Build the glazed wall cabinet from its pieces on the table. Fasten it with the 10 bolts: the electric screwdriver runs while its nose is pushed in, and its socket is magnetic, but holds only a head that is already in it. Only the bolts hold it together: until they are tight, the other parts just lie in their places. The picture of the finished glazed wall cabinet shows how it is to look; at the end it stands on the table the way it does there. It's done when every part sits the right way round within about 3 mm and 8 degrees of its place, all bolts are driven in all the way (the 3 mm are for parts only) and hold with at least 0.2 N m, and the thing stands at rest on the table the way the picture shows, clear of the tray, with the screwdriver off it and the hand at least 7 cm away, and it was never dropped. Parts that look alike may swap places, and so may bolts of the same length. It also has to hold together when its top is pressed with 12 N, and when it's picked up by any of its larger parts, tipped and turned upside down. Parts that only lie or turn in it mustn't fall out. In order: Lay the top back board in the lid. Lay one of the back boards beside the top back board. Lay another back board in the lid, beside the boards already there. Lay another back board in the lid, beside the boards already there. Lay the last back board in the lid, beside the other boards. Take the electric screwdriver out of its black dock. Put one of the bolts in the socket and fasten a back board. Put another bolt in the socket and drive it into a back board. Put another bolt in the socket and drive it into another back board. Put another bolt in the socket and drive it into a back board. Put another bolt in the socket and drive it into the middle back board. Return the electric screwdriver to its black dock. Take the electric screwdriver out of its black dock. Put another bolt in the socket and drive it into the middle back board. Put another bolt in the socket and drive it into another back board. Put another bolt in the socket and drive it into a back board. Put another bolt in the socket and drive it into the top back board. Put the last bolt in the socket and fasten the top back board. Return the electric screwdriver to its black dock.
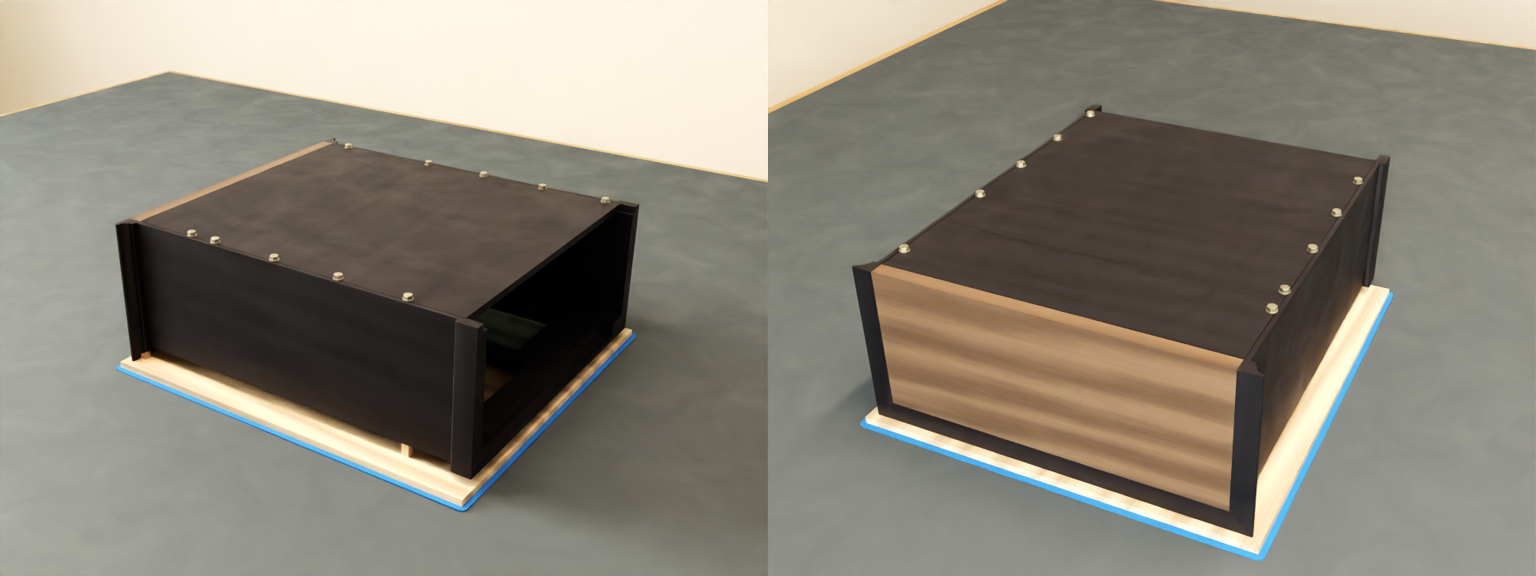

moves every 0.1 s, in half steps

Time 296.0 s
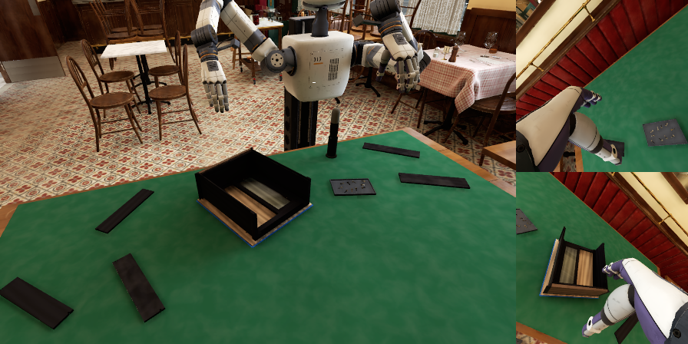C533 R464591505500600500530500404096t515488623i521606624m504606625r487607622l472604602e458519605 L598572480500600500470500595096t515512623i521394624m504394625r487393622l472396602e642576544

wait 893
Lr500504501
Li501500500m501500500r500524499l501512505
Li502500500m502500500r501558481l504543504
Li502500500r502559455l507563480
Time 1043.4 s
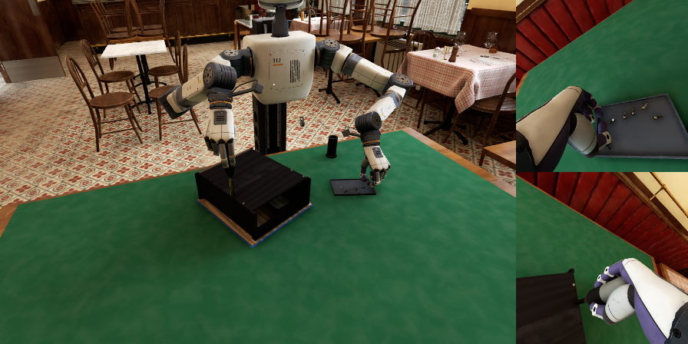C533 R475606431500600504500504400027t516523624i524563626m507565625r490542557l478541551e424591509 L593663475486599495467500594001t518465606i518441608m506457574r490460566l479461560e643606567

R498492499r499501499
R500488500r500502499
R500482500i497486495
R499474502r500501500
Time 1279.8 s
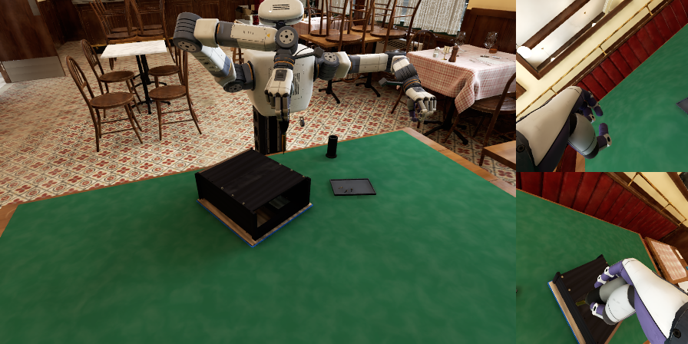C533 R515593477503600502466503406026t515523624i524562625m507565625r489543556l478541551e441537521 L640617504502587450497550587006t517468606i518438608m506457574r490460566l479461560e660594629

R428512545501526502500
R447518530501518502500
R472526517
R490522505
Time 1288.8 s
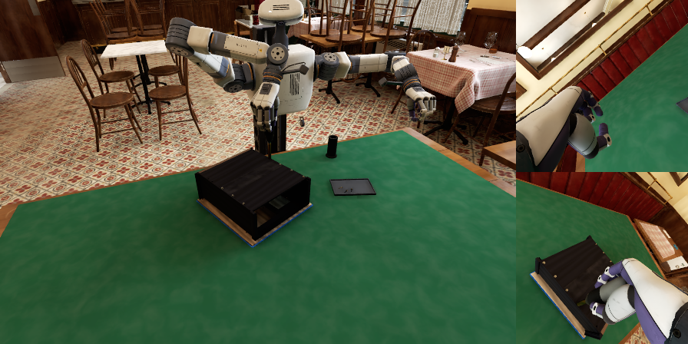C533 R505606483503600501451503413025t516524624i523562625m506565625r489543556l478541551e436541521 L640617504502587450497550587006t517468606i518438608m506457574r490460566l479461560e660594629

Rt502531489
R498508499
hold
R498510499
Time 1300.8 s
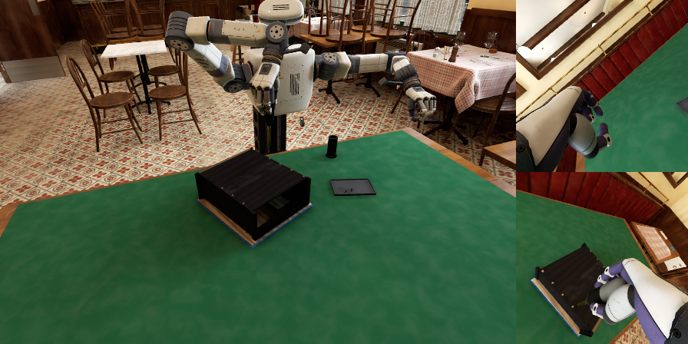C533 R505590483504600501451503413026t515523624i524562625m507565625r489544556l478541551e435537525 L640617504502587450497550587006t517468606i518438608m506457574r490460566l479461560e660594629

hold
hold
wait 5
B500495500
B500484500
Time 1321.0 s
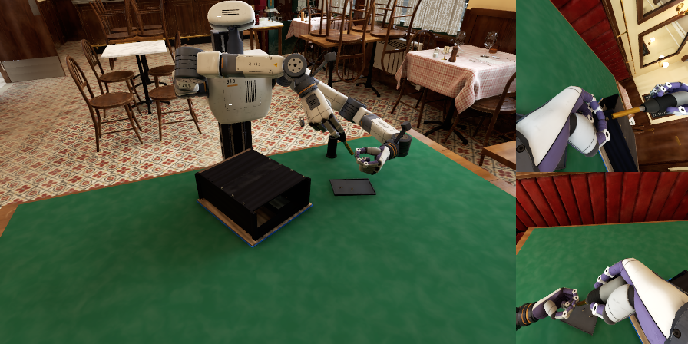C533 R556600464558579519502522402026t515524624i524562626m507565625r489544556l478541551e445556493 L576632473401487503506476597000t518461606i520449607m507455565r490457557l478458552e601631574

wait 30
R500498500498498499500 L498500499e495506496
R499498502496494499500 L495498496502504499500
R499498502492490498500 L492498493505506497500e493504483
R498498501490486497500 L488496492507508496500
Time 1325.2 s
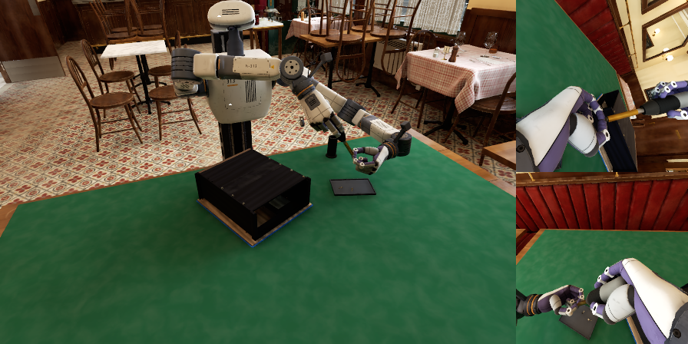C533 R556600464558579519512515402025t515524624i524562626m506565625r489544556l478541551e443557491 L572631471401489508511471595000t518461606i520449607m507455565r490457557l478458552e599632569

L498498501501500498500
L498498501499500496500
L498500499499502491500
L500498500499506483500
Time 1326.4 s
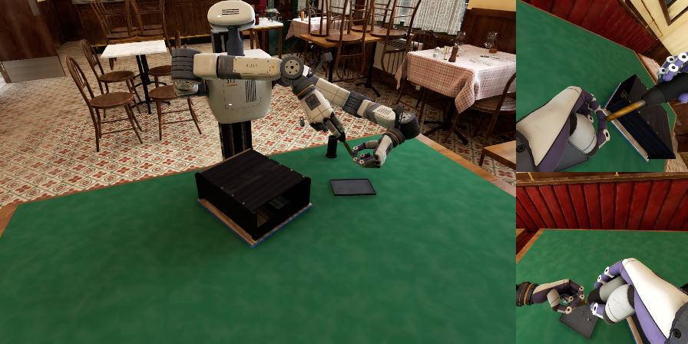C533 R556600464558579519512515402025t515524624i524562625m506565625r489544556l478541551e443557491 L573631471408533520510471595000t518461606i520449607m507455565r490457557l478458552e602621564

R499498502510512501500 L502494501494498479500
R499496504502502501500 L500496500497500491500
R499496502492488498500 L498498499504506501500
R498498499487480496500 L499500498508508509500t501497498
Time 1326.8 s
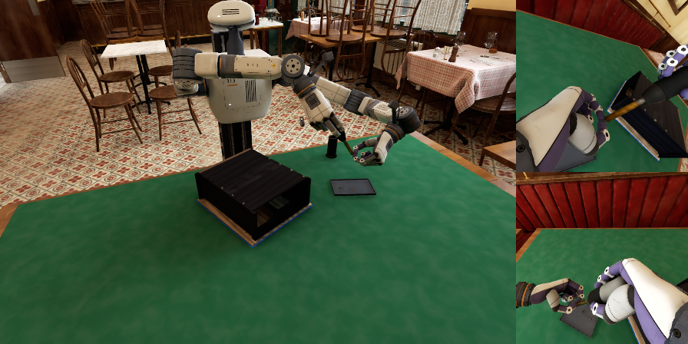C533 R557600465558579519509517402025t515524624i524562626m506565625r489544556l478541551e443557491 L574631471411542519508472596000t518461606i520449607m507455565r490457557l478458552e602619564

R496500499489482496500 L497500497507508511500
R498500501496494499500 L498500499502502507500
R499498502504506501500e505492506 L499498502498496501500
R501498502506508502500
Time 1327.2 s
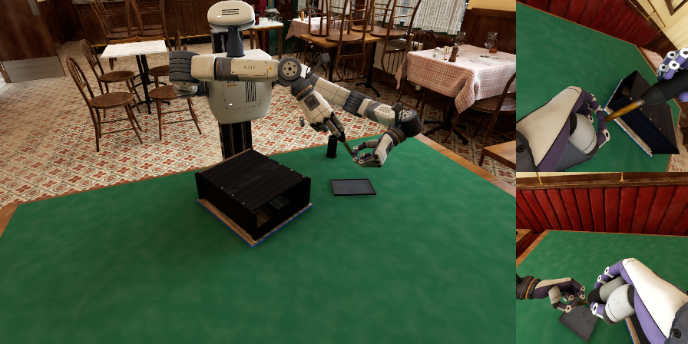C533 R556600464558579520517512402025t515524624i524562626m506565625r489544556l478541551e441557491 L573631470410536523512470594000t518461606i520449607m507455565r490457557l478458552e601620562

hold
hold
R498498499
Lt501497499
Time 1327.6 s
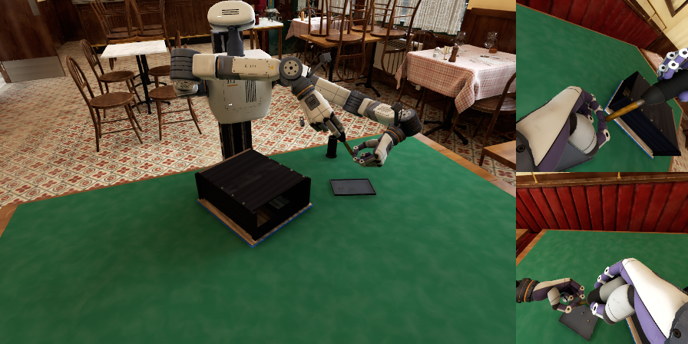C533 R556600464558579519514514402025t515524624i524562626m506565625r489544556l478541551e442557491 L573631470410537522511470595000t518461606i520449607m507455565r490457557l478458552e602620563

hold
hold
hold
Li500503499
L501502502t501498499i500502499m500500501r500500501
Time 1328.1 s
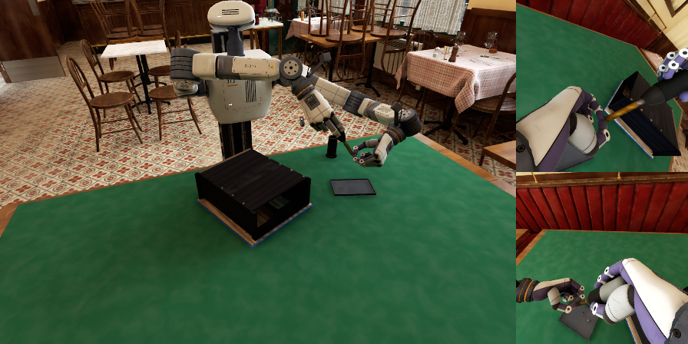C533 R556600464558579519514513402025t515524624i524562626m506565625r489544556l478541551e442557491 L573631470410537522511470595000t518461606i520449608m507455565r490457557l478458552e602620563

L504504501r500501501l501501501
L506506502m500501502r500501502
Ri498490497 L506506502t500498499l501501502
L504504501m500500502r500500502
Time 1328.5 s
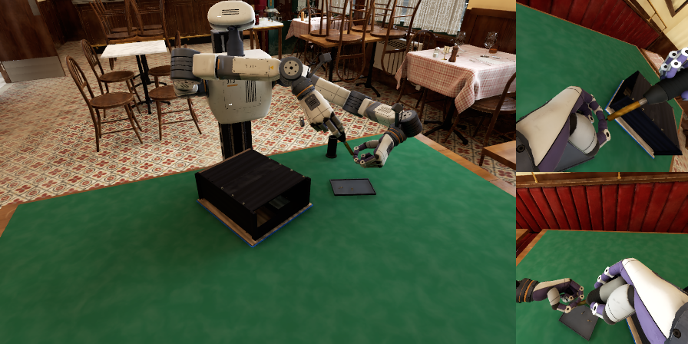C533 R556600464558579519514513402025t515524624i524562626m506565625r489544556l478541551e442557491 L574632471410537521511470595000t519462606i519449608m507456566r490458559l479460554e601620563

L502502501
Li500501499l500500501
Lm500500501
hold
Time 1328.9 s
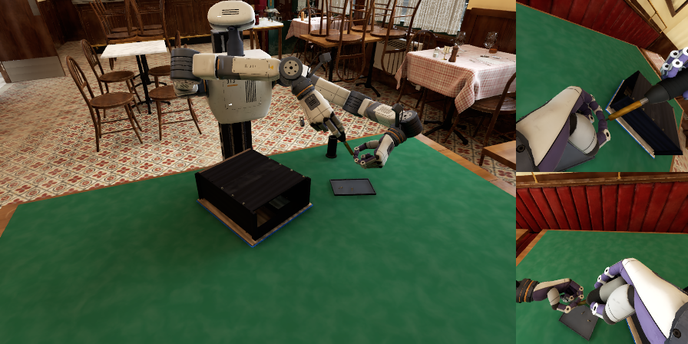C533 R556600464558579519514513402025t515524624i523562626m506565625r489544556l478541551e442557491 L574632471410537521511470595000t519462606i519449607m507456568r490459561l479460555e601620563

Lr500501501
hold
Lm500500501
hold
hold
hold
Ll500500501
hold
Lt499499499
hold
hold
Lt500498499
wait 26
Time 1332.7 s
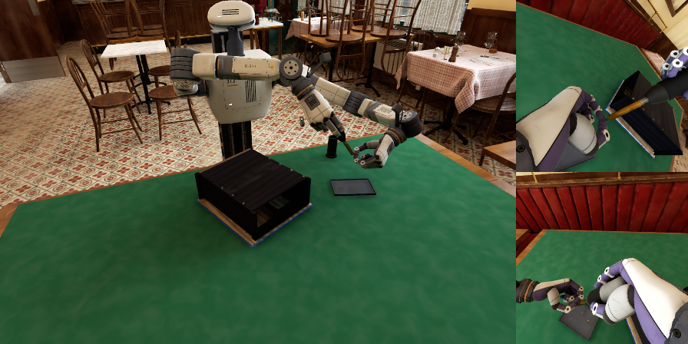C533 R556600464558579519514513402025t515524624i523562626m506565625r489544556l478541551e442557491 L574632471410537522511470595000t518462606i519449607m507456569r490459561l478460556e601620563

hold
hold
hold
hold
hold
hold
Li500501500
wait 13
Rm500487494
hold
hold
Rm499487495
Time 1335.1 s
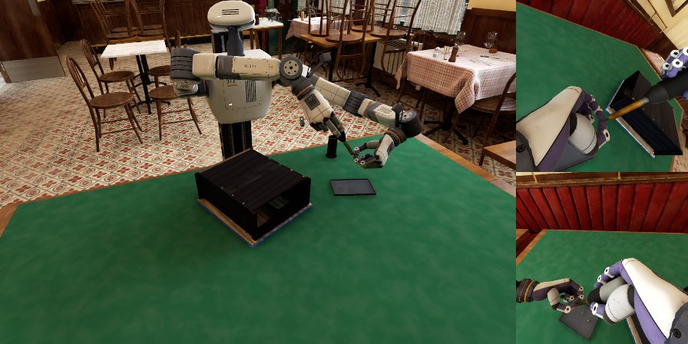C533 R556600464558579519514513402026t515524624i523562626m507565625r489544556l478541551e442557491 L574632471410537522511470595000t518462606i519449608m507456569r490459561l478460556e601620563

Lt500499500
Lt500502500i500498500
Lt500504500i500496500
Lt500507500i499491500
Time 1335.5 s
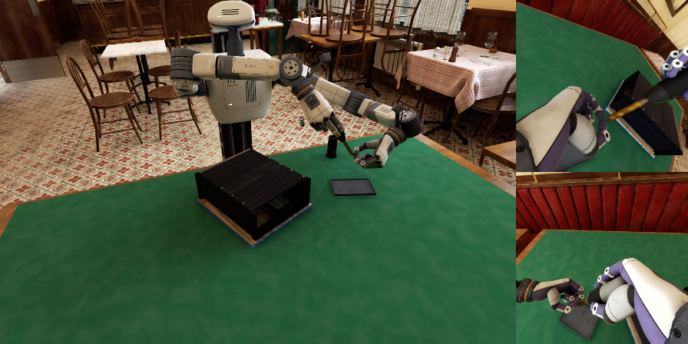C533 R556600464558579519514514402025t515524624i523562626m506565625r489544556l478541551e442557491 L574632471410537521511470595000t518463606i519447607m507456569r490459561l478460556e601620563

Lt500505500i499492500m500500502r500500502l500500502
Lt500502500i499494500m500500504
Lm499500504r500500502
R498496499 L502504501m499500503r500500502l500500501
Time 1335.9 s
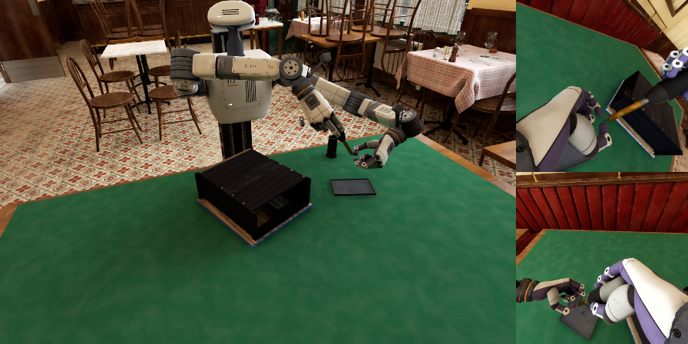C533 R556600464558579520514514402025t515524624i523562626m506565625r489544556l478541551e442557491 L574632471410537522511470595005t518467606i518439607m507456572r490459563l478460558e601620563

R490488497 L508516502499504498500r500500502e501496496
R478480495 L513526504498510493500r500501502l501501502
R462480495499500504500 L510524501494520486500m500500501
R447486494498500508500t501524493 L501516496491526481500r500500501
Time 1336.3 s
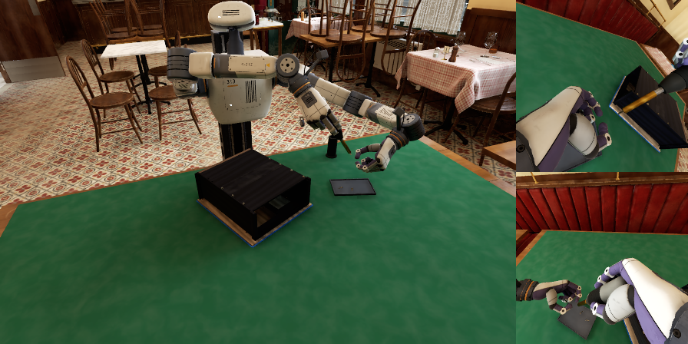C533 R553598463557580519514513402025t515524624i523562626m506565625r489544556l478541551e439556491 L577636471413541527516472595005t518467606i518438608m506456574r490460566l479461559e601619560

R431490494498500512500e450478499 L497514495490530478500
R419490490498502514500 L499514496490530478500
R416486489495502515500t502524493 L499514498488532478500
R416488489495500515500 L499514498486532477500
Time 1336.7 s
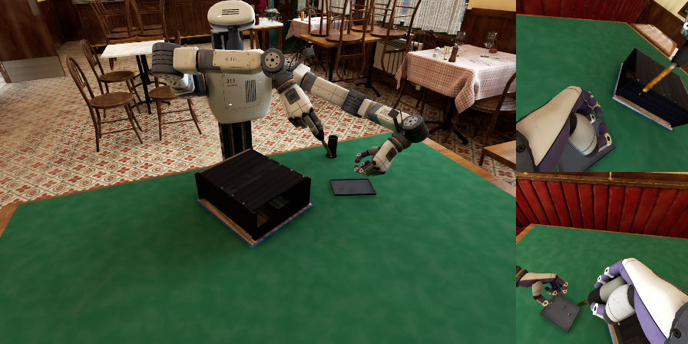C533 R538596461550585517512512402025t514524624i523562626m506566625r489544556l478541551e428552491 L577640471427555540531475592005t518467606i518438608m506456574r490460566l479461560e596615551

R416486487495500515500e441482509 L497516497486532479500
R414490488497502516500 L497516497485530481500
R413490490495502515500t503524493 L497514497482530482500
R413490490495500515500 L499514498482530482500
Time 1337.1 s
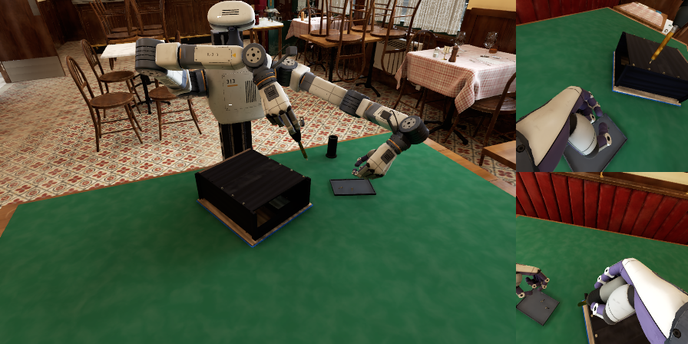C533 R520594459541590514510510401025t514524624i523562626m506565625r489544556l478541551e415549493 L577644471445569547547479586005t518467606i518438608m506456574r490460566l479461560e593613545

R414490488495500515500e443488514 L499514498482532484500
R414492488497502518500 L498516499482532484500
R415492491497502518500 L498516499479532485500
R415492491497502516500 L500516500479530487500
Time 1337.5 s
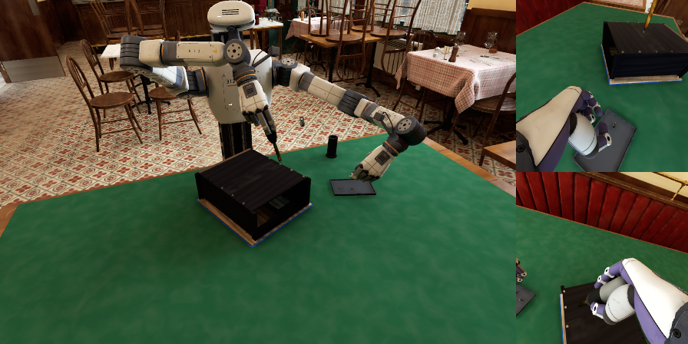C533 R503593457531594511508509401025t515524624i523562626m506565625r489544556l478541551e404548495 L577647470464580547563484576005t518467606i518438608m506456574r490460566l479461560e590611542

R413492490495502515500e444496520 L500516500478530489500
R413494490495502515500 L498516499478530489500
R415494491497500516500 L498516501478530491500
R416496489497500516500 L498516501478530491500
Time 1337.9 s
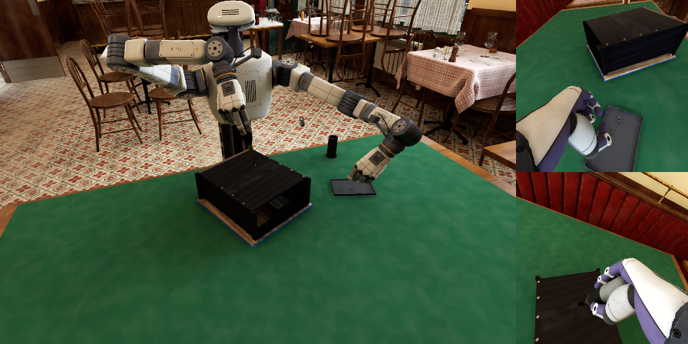C533 R485592454522597508506506400025t515524624i523562626m506565625r489544556l478541551e392548499 L578651470479589540577489563005t518467606i518438608m506456574r490460566l479461560e590612542

R416500489497502516500e452504521 L499518502477530493500
R416504489495502515500 L499518502476530495500
R417506491497502516500 L501518502476532497500
R425508494497500516500 L499518502476532497500
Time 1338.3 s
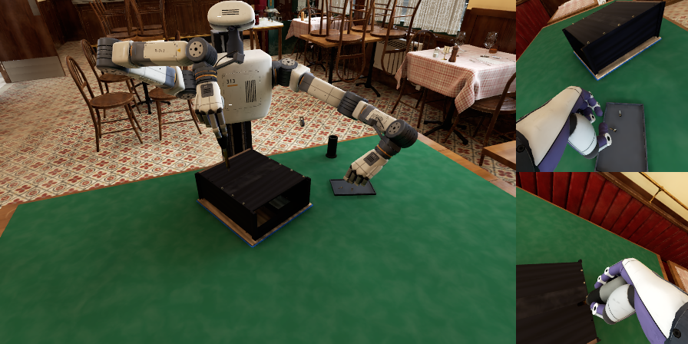C533 R467593452512599505505505400025t515524624i523562626m506565625r489544556l478541551e382550503 L578655470491595528588495547005t518467606i518438608m506456574r490460566l479461560e591614543

R437514493498500514500i498490496e466508517 L499522502475530499500
R456520495497502510500 L501526502479526500500
R477522499 L503532503485516500500
R491522501499500502500 L501534502
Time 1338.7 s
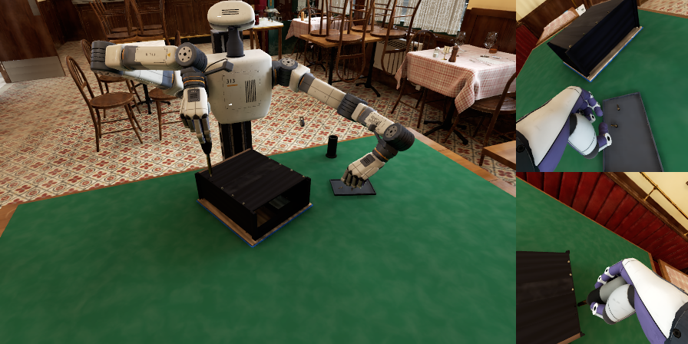C533 R458597451505600503504503400025t515524624i523562625m506565625r489544556l478541551e376552505 L578660469495599515595500531005t518467606i518438608m506456574r490460566l479461560e591617545

Ri499490497 L501524502
hold
R502498501
hold
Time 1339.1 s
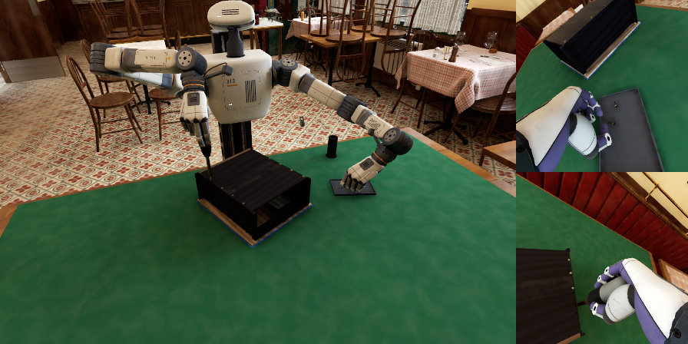C533 R457599451505600504504503400025t515524624i524562625m506565625r489544556l478541551e376553505 L579663469496599515595500530005t518467606i518438608m506456574r490460566l479461560e591619545

hold
hold
L500500500
hold
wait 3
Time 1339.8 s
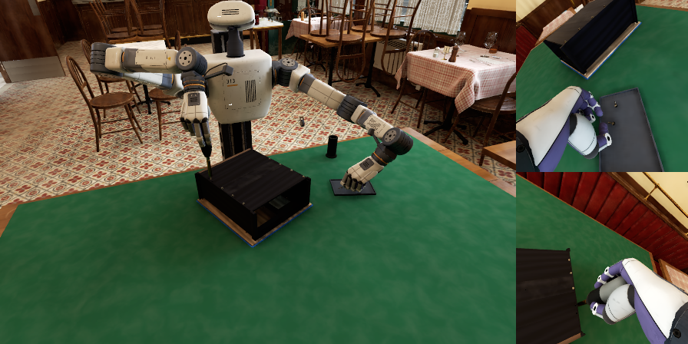C533 R457599451505600504504503400025t515524624i524562625m506565625r489544556l478541551e376553505 L579663469495599515595500530005t518467606i518438608m506456574r490460566l479461560e591619545

Rt501524493
hold
hold
hold
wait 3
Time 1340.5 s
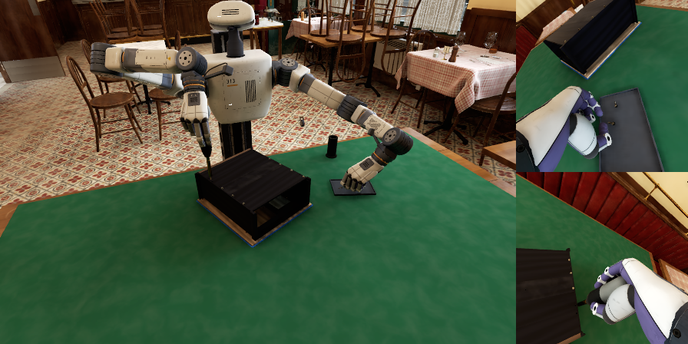C533 R457599451505600504504503400025t515524624i524562625m506565625r489544556l478541551e376553505 L579663469495599515595500530005t518467606i518438608m506456574r490460566l479461560e591619545

hold
hold
hold
hold
hold
hold
Rt502524493
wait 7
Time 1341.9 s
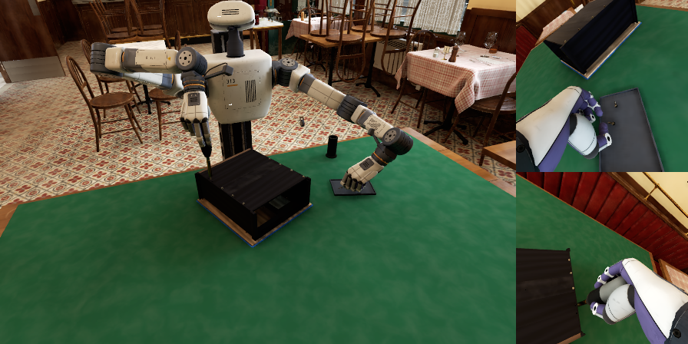C533 R457599451505600504504503400025t515524624i524562625m506565625r489544556l478541551e376553505 L579663470495599515595500530005t518467606i518438608m506456574r490460566l479461560e591619545

hold
hold
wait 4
R503502503
R503506503
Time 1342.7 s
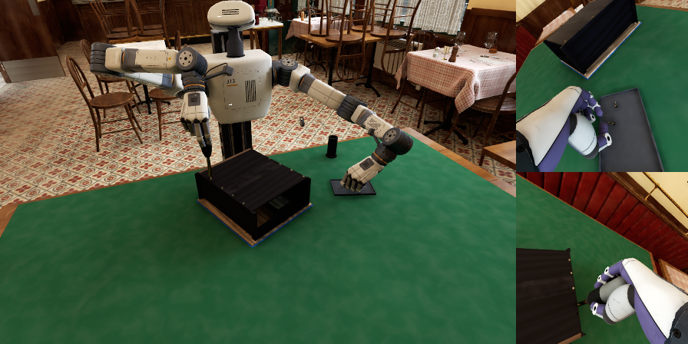C533 R458600451505600504504503400025t515524624i524562625m506565625r489544556l478541551e376553505 L579663470495599515595500530005t518467606i518438608m506456574r490460566l479461560e591619545

R503508503
R500506500
R500504500
R499502502
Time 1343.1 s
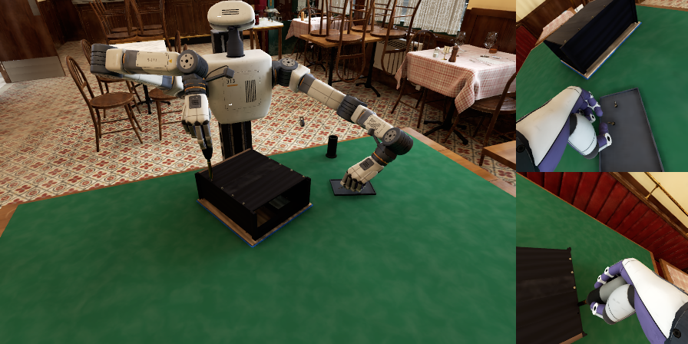C533 R458601451505600504504503400025t515524624i524562625m506565625r489544556l478541551e376554505 L579663469495599515595500530005t518467606i518438608m506456574r490460566l479461560e591619545

R499502502
R500502500
R500502500
R500504500
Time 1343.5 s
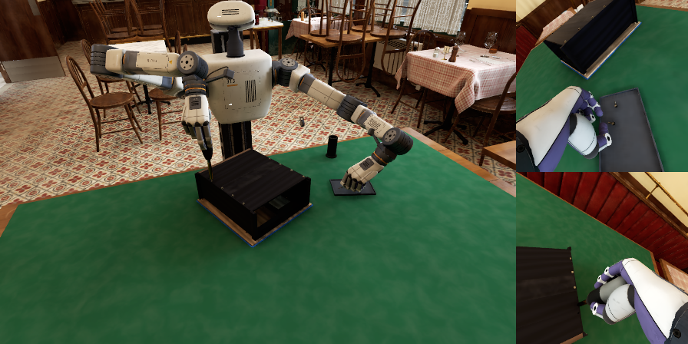C533 R458602451505600504504503400025t515524624i524562625m506565625r489544556l478541551e376554504 L579663470495599515595500530005t518467606i518438608m506456574r490460566l479461560e591619545

R500506500
R500498500
hold
hold
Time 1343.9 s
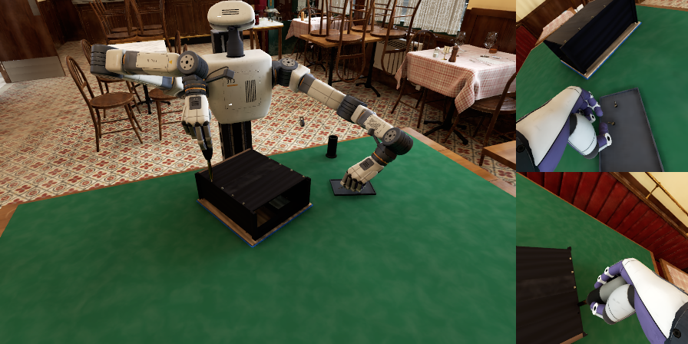C533 R458602451505600504504503400025t515524624i524562625m506565625r489544556l478541551e376554504 L579663469495599515595500530005t518467606i518438608m506456574r490460566l479461560e591619545

hold
hold
R500498500
hold
hold
hold
hold
hold
hold
Ri498490496
hold
hold
hold
hold
hold
hold
hold
Ri498490497
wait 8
R500496500
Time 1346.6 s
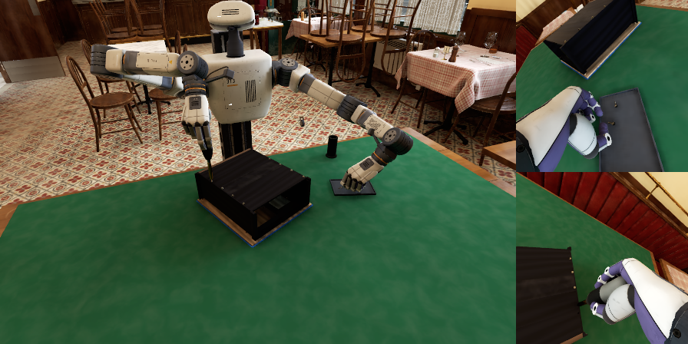C533 R458602451505600504504503400025t515524624i523562625m506565625r489544556l478541551e376554504 L579663470495599515595500530005t518467606i518438608m506456574r490460566l479461560e591619545

R500490500t501524493
R498484499
R497482497
R495486496
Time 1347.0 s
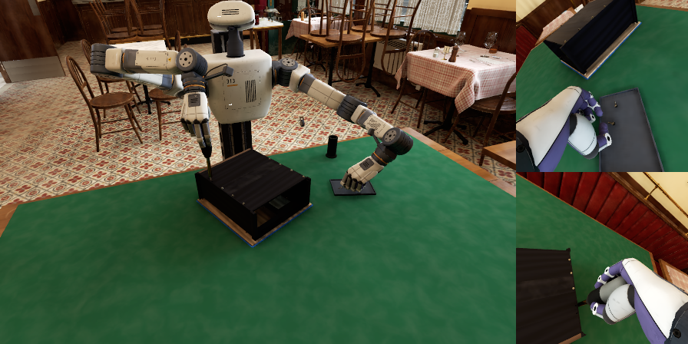C533 R457600451505600503504503400025t515524624i523562625m506565625r489544556l478541551e376554505 L579663470495599515595500530005t518467606i518438608m506456574r490460566l479461560e591619545

hold
hold
hold
hold
R499496502
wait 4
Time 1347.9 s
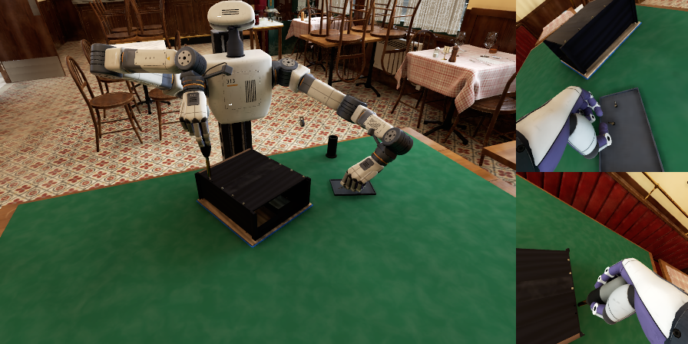C533 R457599451505600504504503400025t515524624i523562625m506565625r489544556l478541551e376554505 L579663470495599515595500530005t518467606i518438608m506456574r490460566l479461560e591619545

hold
hold
hold
hold
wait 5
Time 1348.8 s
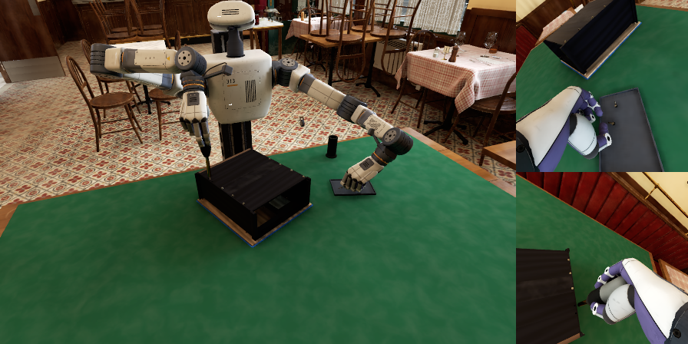C533 R457599451505600504504503400025t515524624i523562625m506565625r489544556l478541551e376554505 L579663470495599515595500530005t518467606i518438608m506456574r490460566l479461560e591619545

hold
hold
hold
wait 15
R502498501
